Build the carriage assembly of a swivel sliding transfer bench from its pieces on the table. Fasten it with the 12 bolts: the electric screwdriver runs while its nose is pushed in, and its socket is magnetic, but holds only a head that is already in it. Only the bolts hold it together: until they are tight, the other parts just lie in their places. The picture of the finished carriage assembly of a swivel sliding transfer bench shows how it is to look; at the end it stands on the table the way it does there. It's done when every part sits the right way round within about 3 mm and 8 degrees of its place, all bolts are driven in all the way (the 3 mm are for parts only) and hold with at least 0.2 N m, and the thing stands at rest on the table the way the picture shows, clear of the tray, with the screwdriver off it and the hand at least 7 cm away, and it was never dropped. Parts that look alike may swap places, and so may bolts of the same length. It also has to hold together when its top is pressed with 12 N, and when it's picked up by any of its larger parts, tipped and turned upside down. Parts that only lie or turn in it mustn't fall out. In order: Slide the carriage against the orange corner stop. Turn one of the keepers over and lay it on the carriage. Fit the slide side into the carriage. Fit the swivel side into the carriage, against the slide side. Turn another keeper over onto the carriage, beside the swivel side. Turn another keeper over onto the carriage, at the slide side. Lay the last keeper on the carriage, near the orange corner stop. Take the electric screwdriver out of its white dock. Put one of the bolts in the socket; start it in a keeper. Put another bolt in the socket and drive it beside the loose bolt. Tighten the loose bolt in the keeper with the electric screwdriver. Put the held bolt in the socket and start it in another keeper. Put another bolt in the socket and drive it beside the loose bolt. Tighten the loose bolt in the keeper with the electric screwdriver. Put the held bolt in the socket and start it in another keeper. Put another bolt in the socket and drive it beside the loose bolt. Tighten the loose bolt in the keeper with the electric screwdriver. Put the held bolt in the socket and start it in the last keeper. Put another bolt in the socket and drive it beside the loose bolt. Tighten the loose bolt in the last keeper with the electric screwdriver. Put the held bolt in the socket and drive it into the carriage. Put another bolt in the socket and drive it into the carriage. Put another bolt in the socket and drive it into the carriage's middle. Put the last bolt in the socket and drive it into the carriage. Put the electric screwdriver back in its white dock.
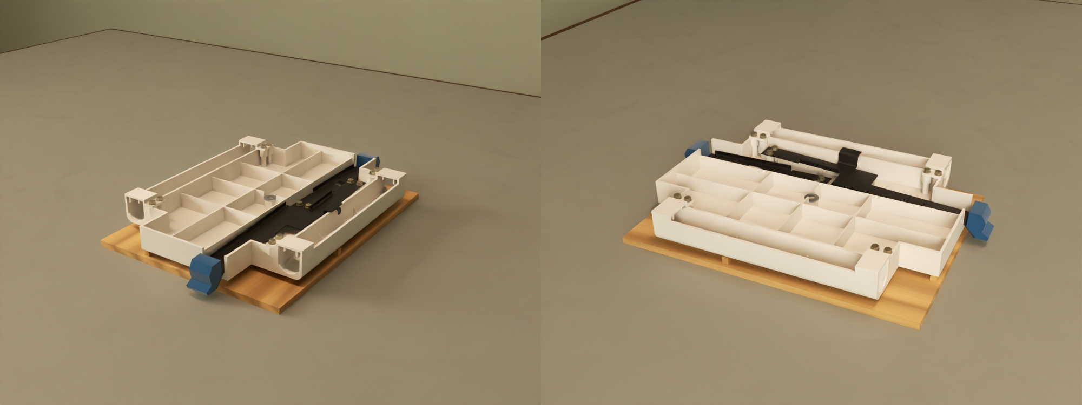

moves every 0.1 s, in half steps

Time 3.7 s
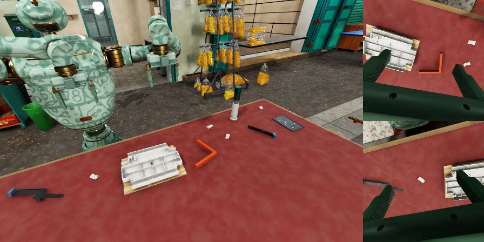C534 R392579395501600501590498544110e327513362 L477569423499600501589500546110e484544488

hold
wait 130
R497500495502498499500
R489500481503496498500e481528479
R479502464505494497500e464552461 L498498501
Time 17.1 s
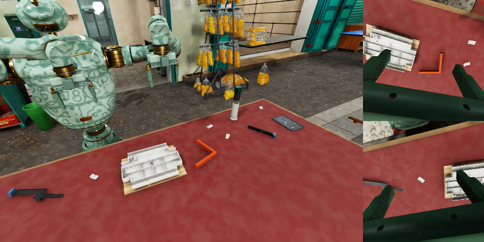C534 R391579393502600503589497545110e325515360 L477570423499600501589500546110e484544487

R470510444507494496500e450572453
R458518427506496494500e433588451
R443532413504498495500e418604455
R429544400501500497500e408608468
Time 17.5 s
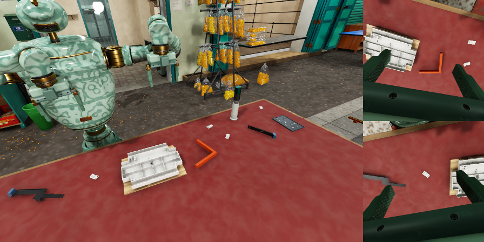C534 R382583377506600508587491548110e310534350 L477569423499600501589501546110e484544488

R418554397496502500500e405606483
R411556406493506504500e408594497
R409554423492506507500e419576507
R421544439493506508500e434556510
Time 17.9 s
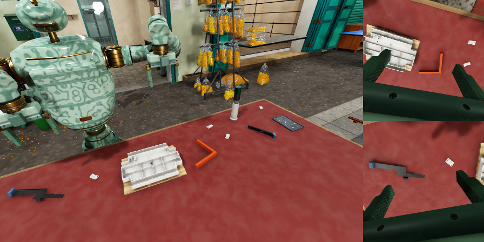C534 R364595357505600504589494546110e290555348 L477569423499600501589501546110e484544488

R445530460495504507500
R471516482496502505500
hold
hold
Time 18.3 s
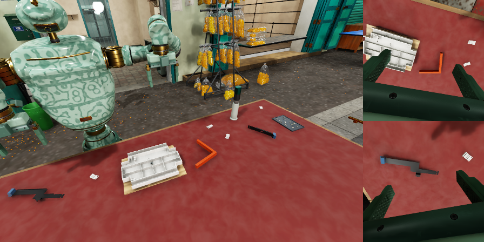C534 R356599351501600502590498544110e284559350 L477569423499600501589500546110e484544488

hold
hold
hold
hold
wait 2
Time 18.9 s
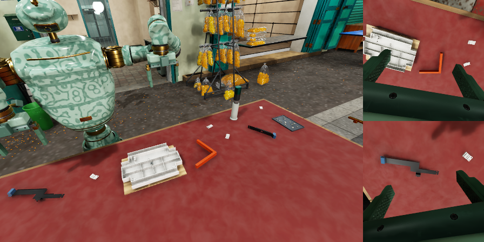C534 R356599351501600501590498544110e284559349 L477569423499600501589500546110e484544488

Re503506501
hold
hold
R498498501
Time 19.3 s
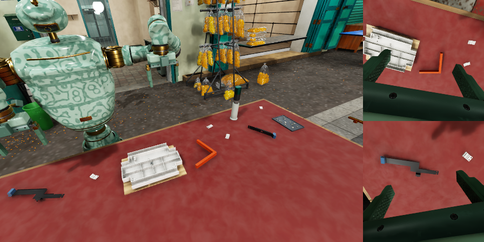C534 R356599351501600501590498544110e284560350 L477569423499600501589500546110e484544488

Re502504492 Le499492503
hold
L500496500
R500496500e501500495 Le497486506
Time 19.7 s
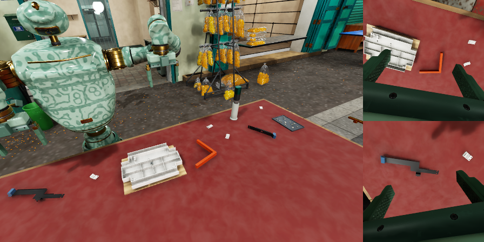C534 R356599351501600501590498544110e284560348 L477569422499600501589500546110e484543488

hold
Le497490506
Re502504492 L500500500
Le494488506
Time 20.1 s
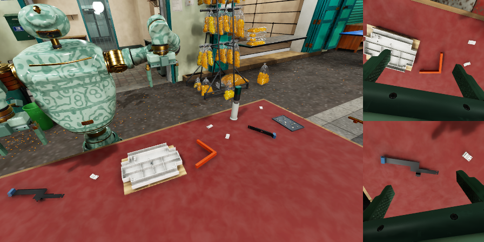C534 R356599351501600501590498544110e284561347 L477569423499600501589501546110e484541489

hold
Le492484507
hold
hold
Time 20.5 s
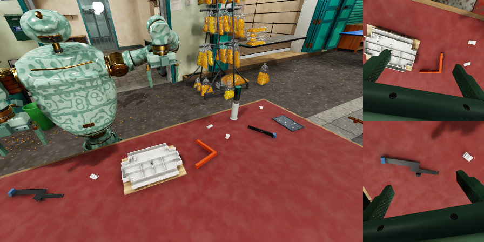C534 R356599351501600501590498544110e285562346 L477569422499600501589501546110e482538490

R500498500 Le495490503
R499502503
hold
hold
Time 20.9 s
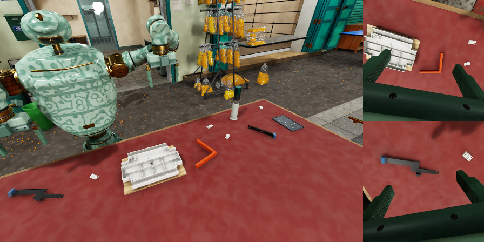C534 R356599351501600501590498544110e285562345 L477569422499600501589501546110e482537491

hold
hold
hold
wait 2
R500508500e492472498 L500510500
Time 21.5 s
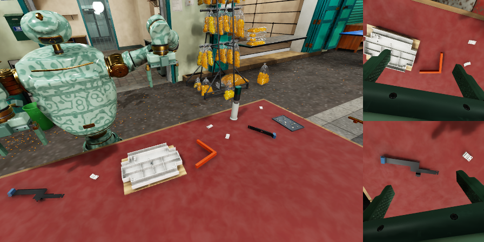C534 R356599351501600502590498544110e285562345 L477570422499600501589501546110e482537491

R500526500501500502500e488454495 L501526497
R501540497e490464494 L503544494503500501500
R501544497e492482493 L506558487505500501500
R500540500e494492494 L505560485506500503500
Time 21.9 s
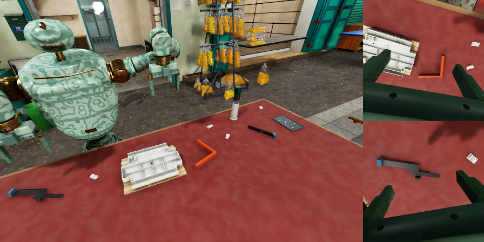C534 R356609351500600502590499544110e283555344 L478581420498600504589500546110e483545488

R498532504e495492496 L503548489
R498514504499500498500e497482502 L502526496e501518495
L500506500500500500500
hold
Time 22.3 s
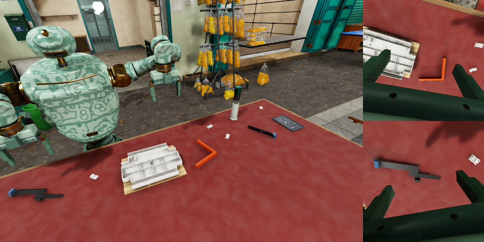C534 R356611351501600501590498544110e282553344 L478585419497600505589500546110e484550486

hold
hold
hold
hold
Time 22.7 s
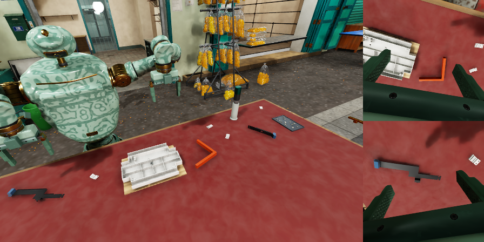C534 R356612351501600501590498544110e282553344 L478586419497600505589500546110e484550486

hold
hold
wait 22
L498504497500506500500
L497514490500514500492e505512488
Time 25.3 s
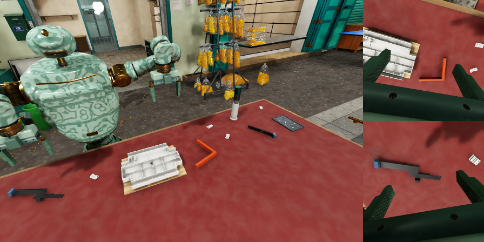C534 R356612351501600501590498544110e282553344 L478586419497600505590500544110e484550486

Re501492502 L493528476498526501500
R500498500 L489542460498542501483
L483552450498554501500
L478562441497564502492
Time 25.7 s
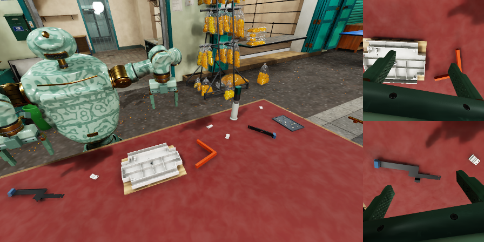C534 R356611351501600501590498544110e283552344 L476595411498600505599501516093e486552479

L477568440495570503500
L475570441497572502492
L475572441496572500500
L478572439494572501491
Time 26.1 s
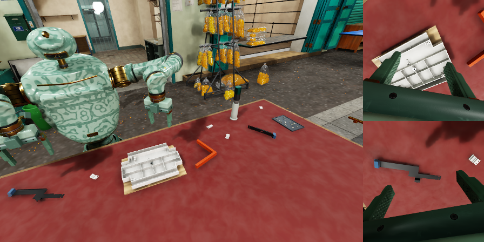C534 R356612351501600501590498544110e283552344 L471611397500600504593502462077e487556466

L481574435496572500500
L482572432496572500494
L483566438496566500500
L486558448496558500500
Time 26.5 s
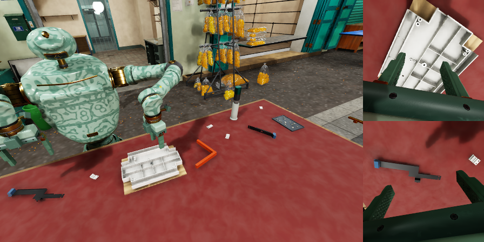C534 R356612351501600501590498544110e283552344 L467627382500600502560501420062e486563451

L490542462496544500500
L492530474497532499500
L496516486497518499500
L499504494497506499503
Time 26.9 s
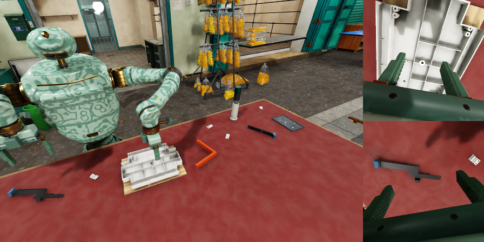C534 R356612351501600501590498544110e283552344 L465634376501600501538500407062e485568445

hold
L498498501500500500495
hold
L501500502
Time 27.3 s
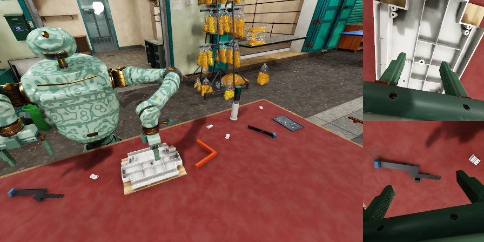C534 R356612351501600501590498544110e283552344 L465634376501600500537500407060e485568445

hold
hold
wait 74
L498498501500500500503
L498504501
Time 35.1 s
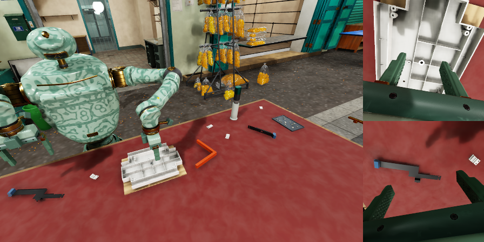C534 R356612351501600501590498544110e283552344 L465634376501600500538500407063e485568445

L498512501499500498496
L499522498
L499530498500498500500
L499534498
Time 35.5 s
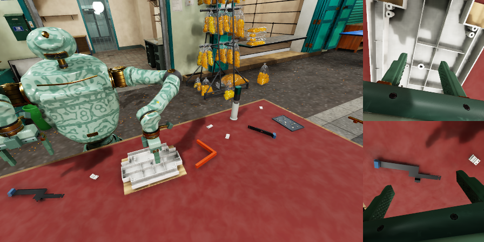C534 R356612351501600501590498544110e283552344 L465640375501600500538500408056e485570444

L500534500
L501528502500500500500
L503520501500500500503
L500512500
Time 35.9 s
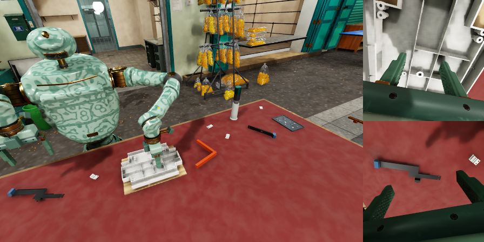C534 R356612351501600501590498544110e283552344 L465646375501600501538500408059e485574443

L500508500500500500495
hold
hold
L501498502499500498460
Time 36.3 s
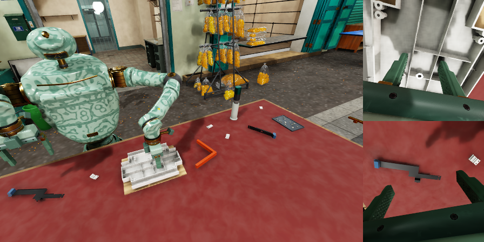C534 R356612351501600501590498544110e283552344 L465646375501600501538500408041e485574443

L501498502500500500460
L500498500500500500490
L500498500500500500490
L500498500500500500490
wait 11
L499498503
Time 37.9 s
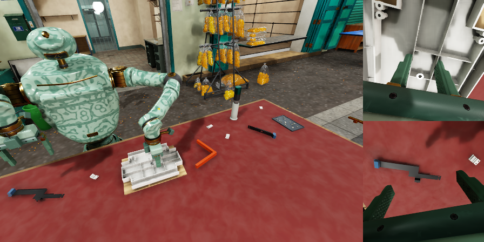C534 R356612351501600501590498544110e283552344 L465646375501600501538500408040e485574443

L503498505500496500500
L507496508500490500500
L514496513500484500500
L519498517500478500500
